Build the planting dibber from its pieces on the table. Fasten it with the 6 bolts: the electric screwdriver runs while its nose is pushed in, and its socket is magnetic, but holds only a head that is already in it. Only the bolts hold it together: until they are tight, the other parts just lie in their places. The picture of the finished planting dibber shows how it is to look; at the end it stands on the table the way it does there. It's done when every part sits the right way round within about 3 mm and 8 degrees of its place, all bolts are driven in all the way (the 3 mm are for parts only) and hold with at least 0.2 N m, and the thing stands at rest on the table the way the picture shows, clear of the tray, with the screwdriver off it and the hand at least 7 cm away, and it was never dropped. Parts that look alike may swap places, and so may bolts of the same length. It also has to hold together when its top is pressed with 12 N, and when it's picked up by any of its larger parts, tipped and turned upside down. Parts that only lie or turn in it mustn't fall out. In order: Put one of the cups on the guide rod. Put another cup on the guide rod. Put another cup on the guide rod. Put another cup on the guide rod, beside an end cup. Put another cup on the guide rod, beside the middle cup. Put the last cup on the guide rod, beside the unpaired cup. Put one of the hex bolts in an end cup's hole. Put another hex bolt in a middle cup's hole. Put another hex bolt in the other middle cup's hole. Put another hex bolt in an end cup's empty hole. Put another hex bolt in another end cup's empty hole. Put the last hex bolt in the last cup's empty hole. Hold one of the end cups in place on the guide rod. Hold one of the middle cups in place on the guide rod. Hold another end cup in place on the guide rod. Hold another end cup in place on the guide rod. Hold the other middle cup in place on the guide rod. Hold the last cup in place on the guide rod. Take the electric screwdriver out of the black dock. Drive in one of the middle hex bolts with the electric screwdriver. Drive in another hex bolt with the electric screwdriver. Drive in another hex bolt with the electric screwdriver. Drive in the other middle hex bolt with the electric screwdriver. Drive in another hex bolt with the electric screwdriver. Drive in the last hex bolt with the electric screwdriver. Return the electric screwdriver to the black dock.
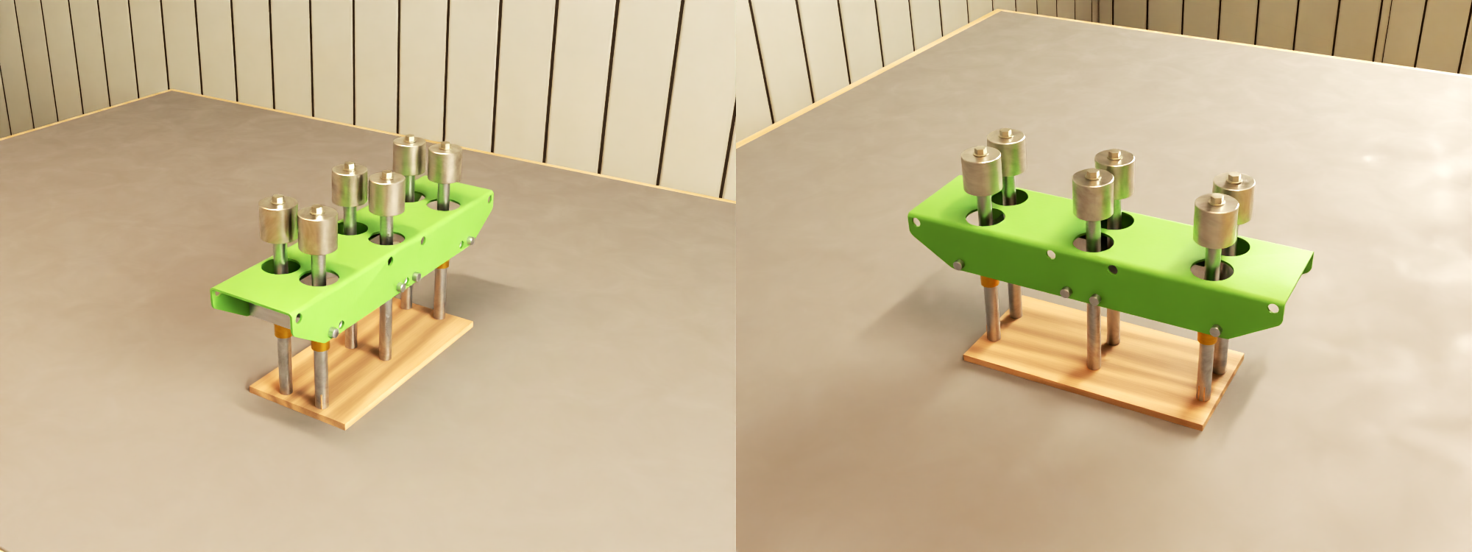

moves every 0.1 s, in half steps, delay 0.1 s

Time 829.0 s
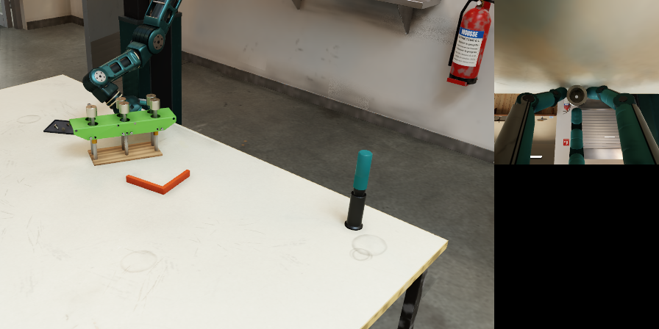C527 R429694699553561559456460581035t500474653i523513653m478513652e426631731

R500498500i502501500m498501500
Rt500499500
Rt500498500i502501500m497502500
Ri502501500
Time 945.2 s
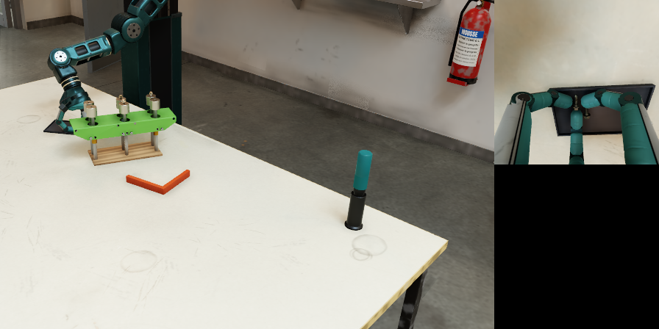C527 R371700685500600500423500564015t500485636i514508636m486508636e407623736

Rt500504500i496498500m504498500
R502500499t500504501i496498501m504498501
R500498500t500499500i499500500m501500500
R501494502t500501498i497499497m503498497
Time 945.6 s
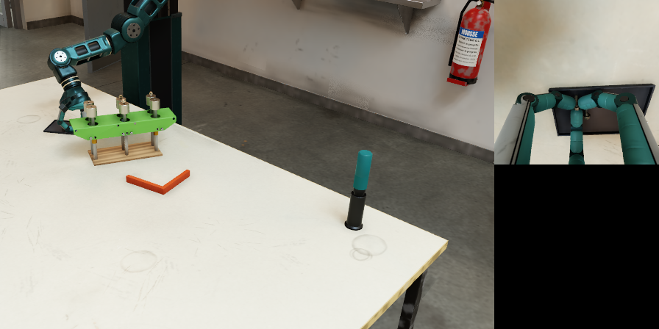C527 R371700685500600500423500564006t500489637i510506637m489506637e407623736

R501492502t500503496i495497495m505497495
R501492502i494497495m506496495
hold
hold
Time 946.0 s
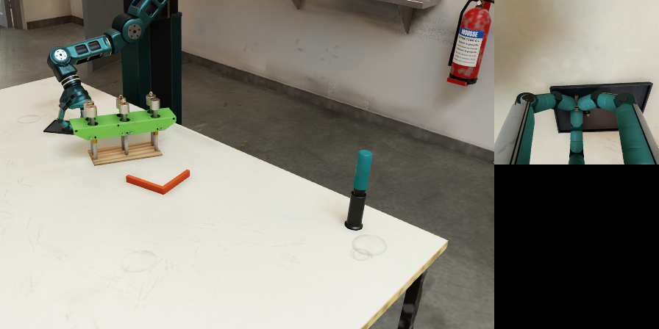C527 R371699685500600500423500564005t500489635i509505635m490506635e408624737

hold
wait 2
Rt500504498m506496496
R499488498499498503500t500506496i491495494m510494493
R495474496498496504500t500507496i491495493m510494492
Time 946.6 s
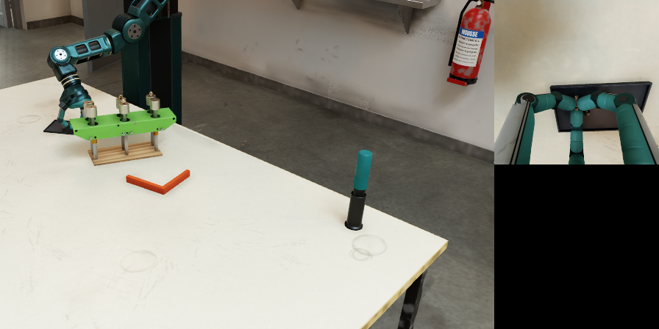C527 R371698685500600500423500564005t500490635i509505635m490506635e408624737

R489472486494488513500m510494492
R480478475489478521500
R477482467486472527500m510494492
R476482461485470533500
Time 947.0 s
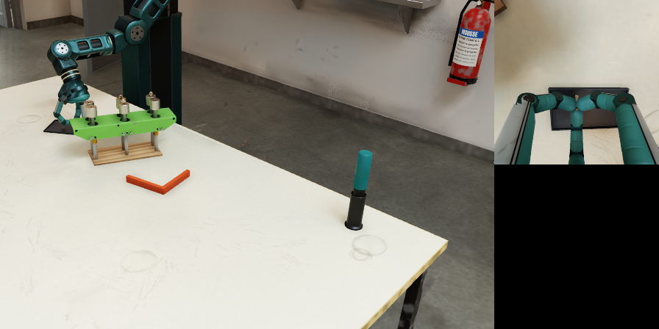C527 R368693681489599493416494554004t500490635i509505635m490506635e410626737

R479482461485468533500
R479480461485468533500
R481476460485466533500
R481474460488466533500
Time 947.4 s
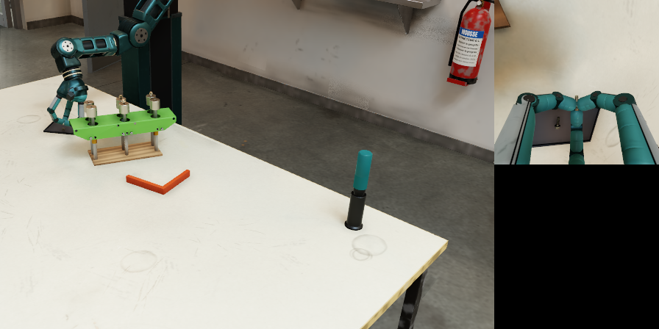C527 R362689672469592477409478535004t500490635i509505635m490506635e413627736

R483470461488468533500
R488470458488466533500
R496468458489466532500
R498468459489466532500
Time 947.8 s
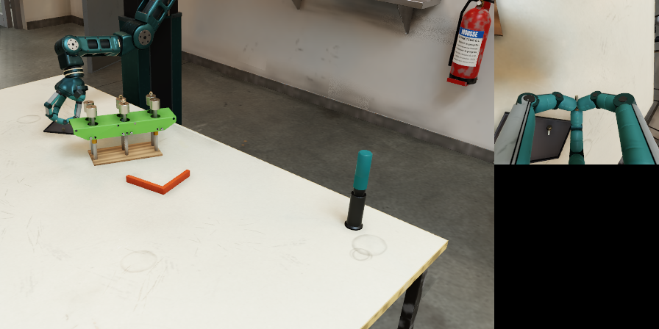C527 R359682663456580459411458515003t500490635i508505635m490506635e415629736

R501468460489466532500
R502468461492466533500
R503466463492466533500
R509466464492466533500
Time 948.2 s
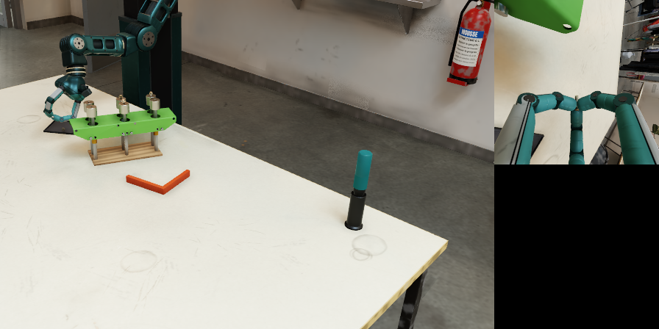C527 R359675654451565442422438497003t500491635i508505635m490506635e418630735

R512464467494466532500m510493492
R515464467495466534500
R518466468495466534500
R521468469495466534500
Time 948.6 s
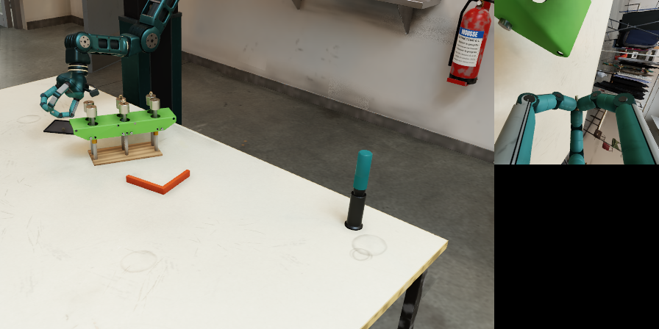C527 R362667646454550427442420482003t500491635i508505635m490506635e421631735

R525468471497466534500
R527468472497466534500
R529470475497466534500
R528472476497468534500
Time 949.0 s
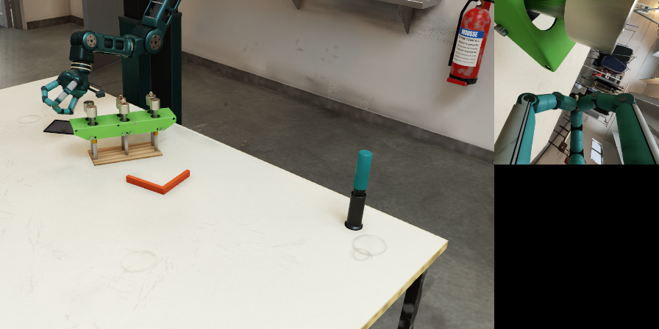C527 R367659639463537415470409473003t500491635i508505635m490506635e423632735

R530474477500468535500
R532476480500468535500i492496494m510493491
R533476485501468537500i492496494m510493491
R534478486501468537500i492496494m510493491
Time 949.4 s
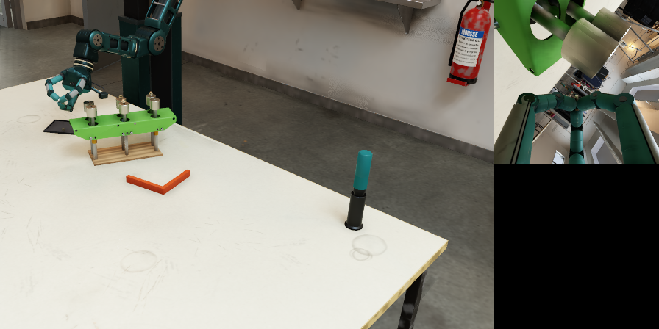C527 R374654635476529407502405470003t500491635i508505635m490505635e426634735

R534478486503468536500i491496494m510493492
R532480487503470536500m510493492
R534482491504470537500m510493492
R536486494504470537500m510493492
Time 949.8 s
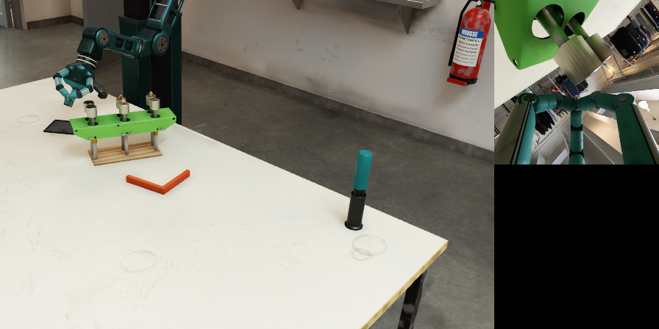C527 R382649632491527404534410472003t500491635i508505635m491505635e428635735

R536490494504470537500m510493492
R535492495507472538500m510493492
R531492497507472538500i492496494m510493492
R529494498507472538500m510493492
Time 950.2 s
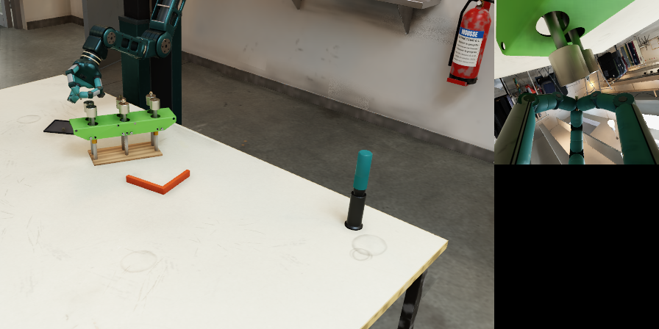C527 R390647631504530405564426479003t500491635i508505635m491505635e431636736

R529498501507474538500m510493492
R527500502507478535500m510493492
R521506504506482529500m510493492
R515508502505486523500m510493492
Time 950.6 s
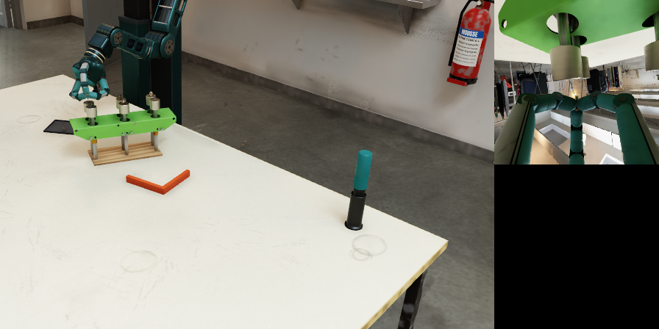C527 R396647631512538408584447489003t500491635i508505635m491505635e434637737

R510516501503492512500m510493492
R503520501500496504500m510493492
R500516500m510493492
R498506501m510493492
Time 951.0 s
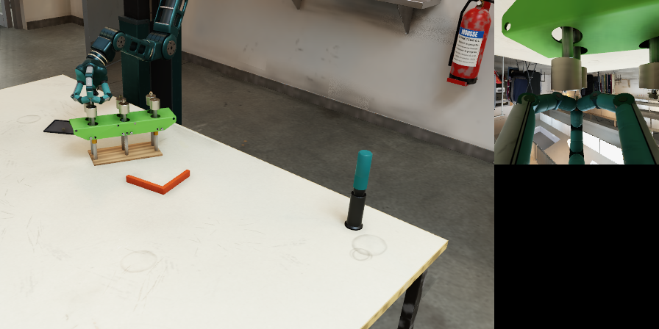C527 R398651631514540410589454493003t500491635i508505635m491505635e435638738

Rm510493492
Rm510493492
Rm510493492
Ri492496495m510493492
Ri492496495m510493492
Ri492496495m510493492
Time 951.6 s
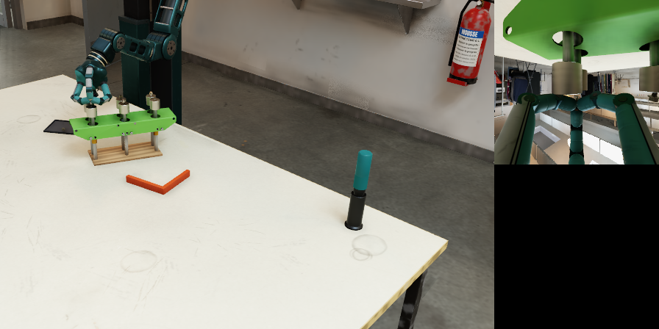C527 R397651631514540410588454493003t500491635i508505635m491505635e435638738

Rm510493492
Ri491496494m510493492
Ri491496494m510493492
Ri491496495m510493492
Ri492496495m510493492
Ri492496494m510493491
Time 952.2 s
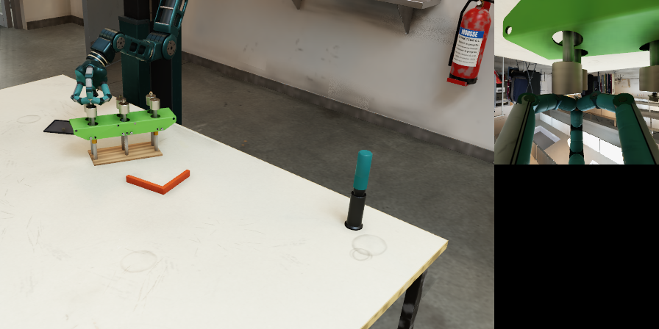C527 R397651631514540410588454493003t500491635i508505635m491505635e435638738

R502506499501500502500i491496494m510493492
R503510501i491496494m510493492
R503510501i492496494m510493492
R500508500i492496494m510493492
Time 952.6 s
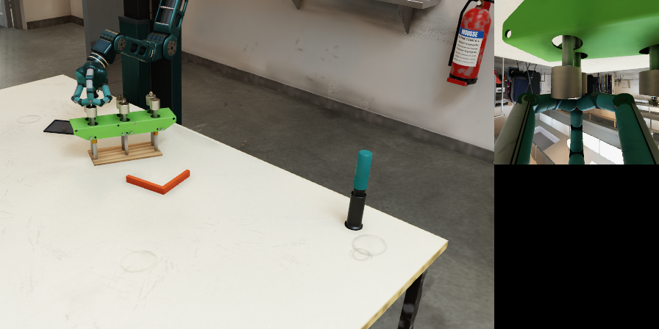C527 R398652631514541410589455493003t500491635i508505635m490505635e436638738

Ri492496494m510493492
R499502498i492496494m510493492
R501502497i492496494m510493491
Ri492496494m510493491
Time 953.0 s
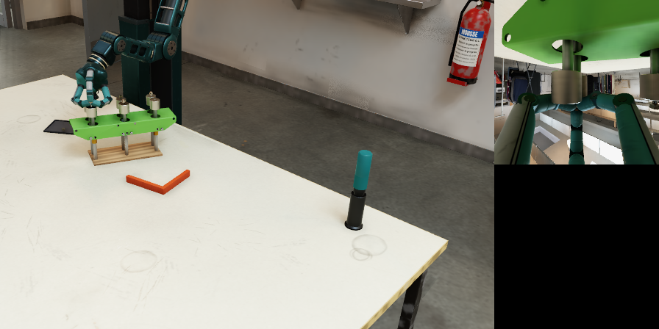C527 R398653631514541410589455493003t500491635i508505635m490506635e436638738

R501500497497502499500i492497494m510493491
R501498497496502500500i492497495m510493492
R502500499490500499500i492497495m510493492
R501502502485500498500i492497495m510493492
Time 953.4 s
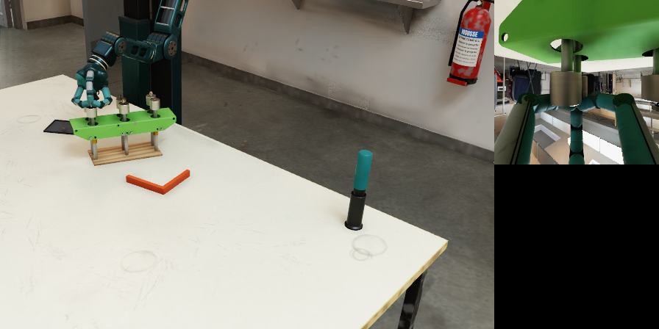C527 R398653631513539409589454493003t500491635i508505635m490506635e436639738

R500502504482500497500i492497494m510493492
R500502504482500497500i492497494m510493492
R499502503482500497500i492497494m510493492
R499502503485500498500i492497495m510493492
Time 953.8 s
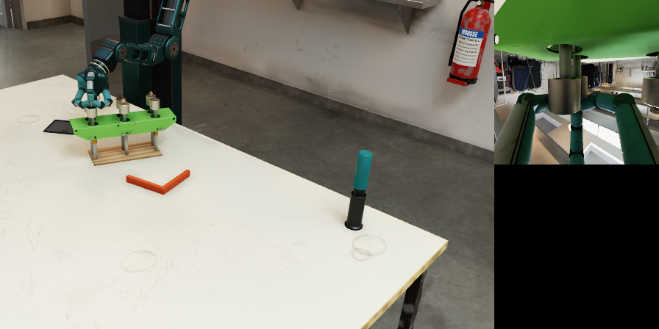C527 R398653631514526404588452500003t500491635i508505635m490506635e437641742

R499502503487500498500i492497495m510493492
R499502503490500499500i492497495m510493492
Ri492497494m510493492
Ri491497494m510493492
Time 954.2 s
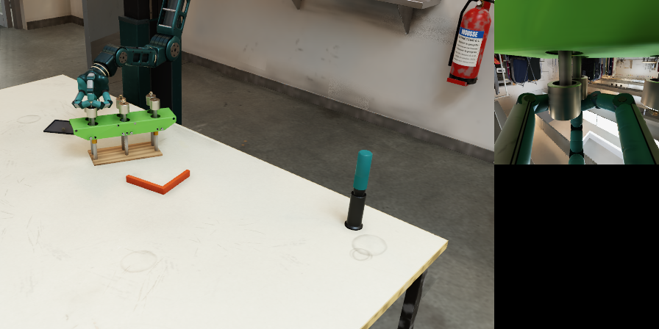C527 R398652631514517403587451504003t500491635i508505635m490505635e438642745

Ri491497494m510493492
Ri491497494m510493492
Ri491497494m510493492
Ri491497494m510492492
Ri491497494m510492492
Ri491497494m510492492
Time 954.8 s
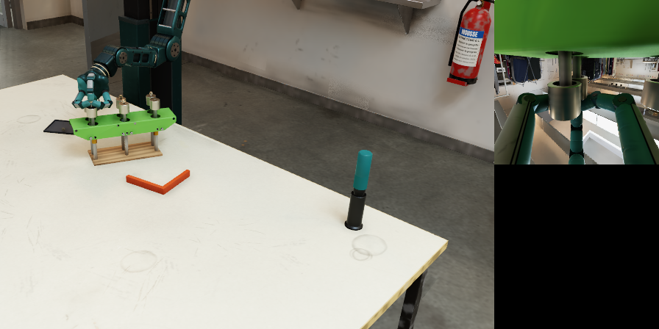C527 R398652631514517403587451504003t500491635i508505635m490505635e438642745

Ri491497494m510492492
Ri491497494m510492492
Ri491497494m510492492
Ri491497494m510492491
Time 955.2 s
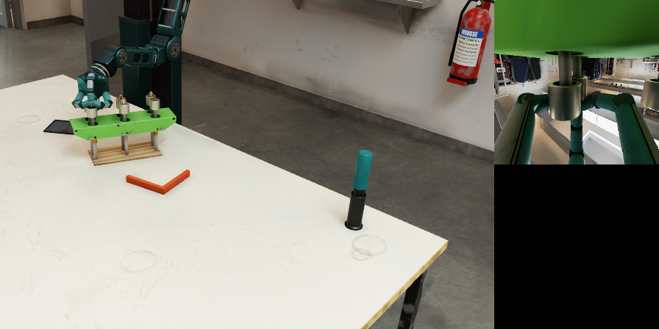C527 R398652631514517403587451504003t500491635i508505635m490506635e438642745

Ri491497494m510492491
Rt500504497i494499496m507494494
Rt500502498i496500498m505495496
Rt500501499i498501499m504496497
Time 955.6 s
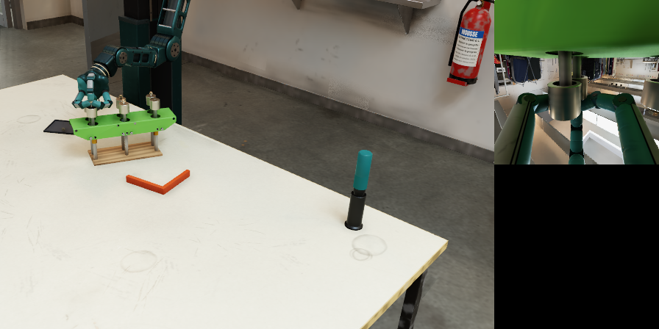C527 R398652631514517403587451504003t500491635i508505635m490506635e438642745

Ri499501500m503496497
Rt500500499i499501500m503497497
Ri499501500m502497498
Ri499502500m502497498
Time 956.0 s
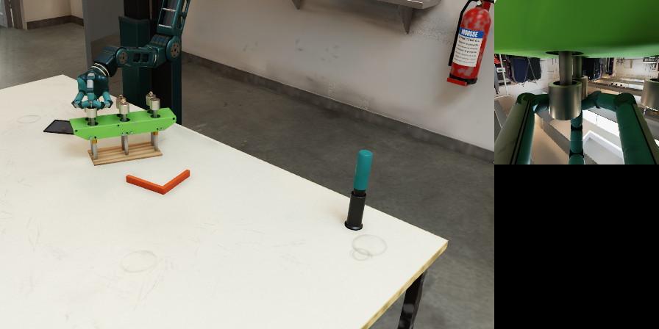C527 R398652632514517403587451504005t500490635i509505636m490506635e438642745

Rt500501500i500501500m501498499
Rt500501500m501499499
Rt500499500m499500500
Ri501501500
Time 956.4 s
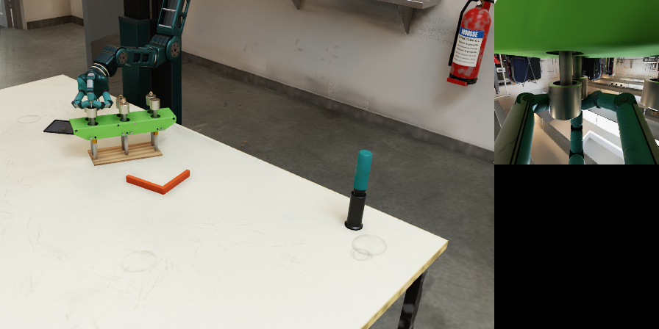C527 R398652632514517403587451504006t500489635i510505636m489506635e438642745

Rt500497500i502501500m499501500
hold
Ri502501500m499501499
Rt500497500i503502500m498501499
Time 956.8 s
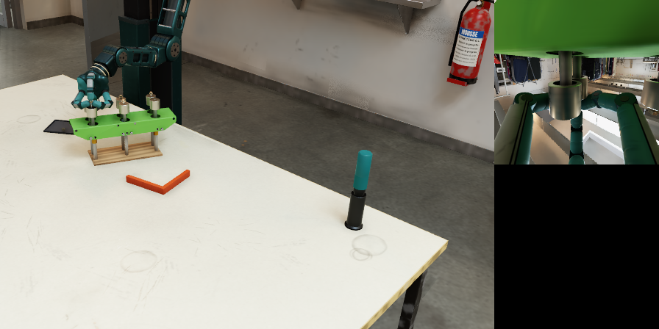C527 R398652632514517403587451504009t500487635i510506635m488507636e438642745

Ri504502501m499501500
hold
Rt500496501i505503502m499501501
Rt500496501i506503502m498501501
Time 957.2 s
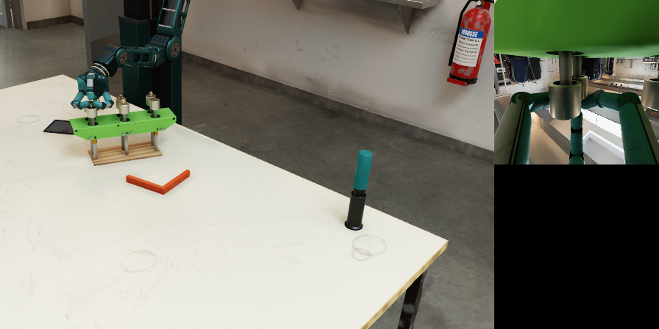C527 R398652632514517403587451504013t500485635i512507635m487508635e438642745

R502500499t500495502i506504502m497501501
R501498502t500495502i506503502
R501494502
R498492501m499501500
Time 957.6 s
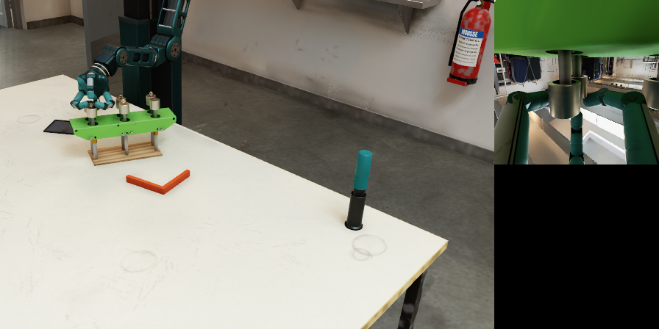C527 R398652632514518403587451504022t500480636i518510637m485509636e438642745

R500490500t500500501i499499499
R501492502t500502499i497498499
Rt500503499
R500498500
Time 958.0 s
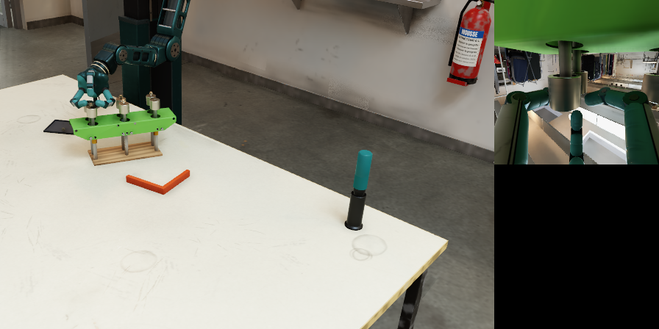C527 R398651632514518403587451504025t500478637i519511637m484509636e438642745

hold
hold
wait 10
R499494503i499499500m501500500
R497476511503500501500t500501499i497498499m502499499
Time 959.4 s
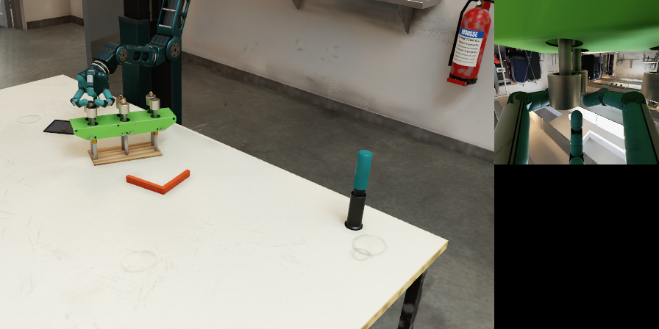C527 R398650632514517403587451504022t500481636i517510636m484509636e438642745

R487468524511498503500
R469480549529494508500t500501500i500500501m500500501
R453502566545492512500t500500501i501501501
R447526570553492514500
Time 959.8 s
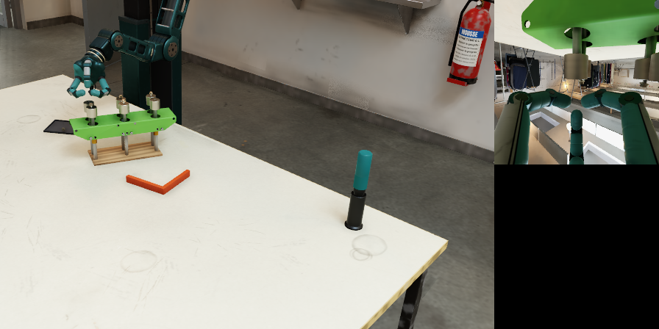C527 R393646640515532406589455499019t500482636i515509636m485509636e436642745

R446544568556490515500
R446556566557490517500
R447562563557490517500
R448566564556492515500
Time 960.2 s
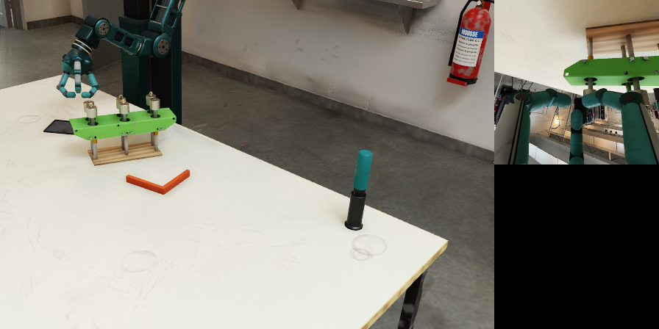C527 R382657655515568428594468489020t500481637i516509637m484509637e429638742

R450570563554492516500
R453572561553492514500
R455572558553492514500
R454576556552492515500
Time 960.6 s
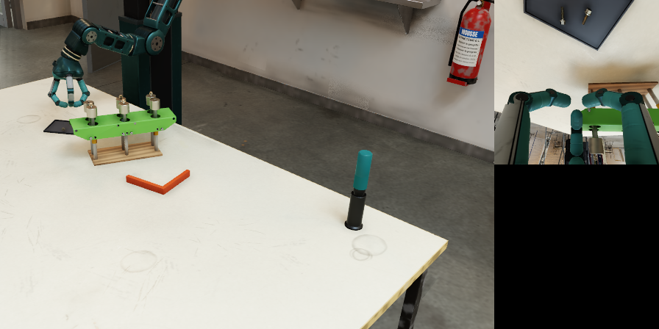C527 R371673669511591461597483486020t500481637i516509637m484509637e424635738

R458576551547492516500
R465568542539494514500
R475556532530496510500
R482540520520498506500
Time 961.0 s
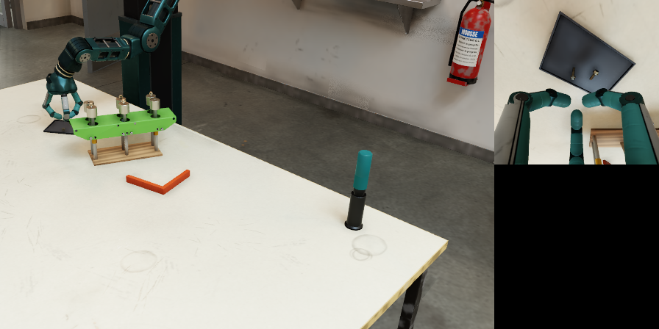C527 R362689680503600493599496488020t500481637i516509637m484509637e421631734

R489526513512498504500
R496512505
hold
R500500500
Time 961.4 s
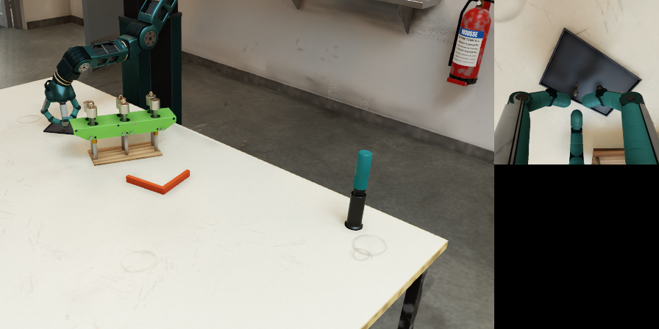C527 R360693683500600500599500489020t500481637i516509637m484509637e420628731

hold
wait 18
R496504505500504500500
R492506507498506501500
R494508506498508501500
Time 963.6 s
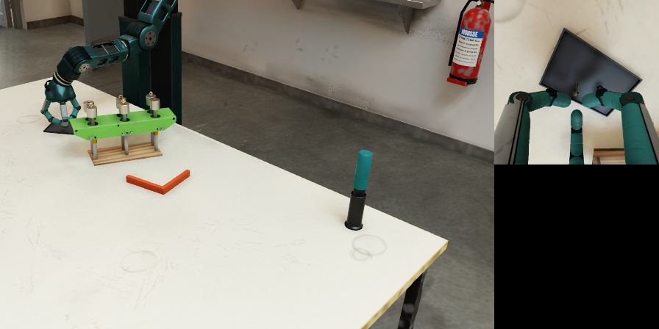C527 R360694683500600500599500488020t500481637i516509637m484509637e419628732

R496510505500508500500
R497514502500506500500
R499516498500504500500
R499516498
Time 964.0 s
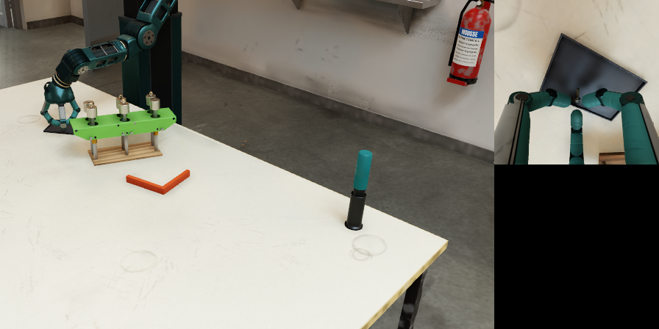C527 R359696684500600499599500483020t500481637i516509637m484509637e418628731

R499514498
R501508502
hold
hold
